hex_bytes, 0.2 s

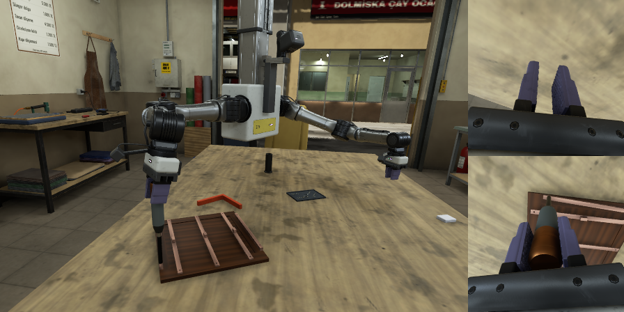R -186 264 615, -16 98 -12, -58 0 82, 30. L 752 391 1200, 0 100 0, -29 0 96, 20. Base. Camera 1235, 1 25 97, 100 -2 0

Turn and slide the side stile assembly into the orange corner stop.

800800800800800800FF8800800800800800800C97800800800
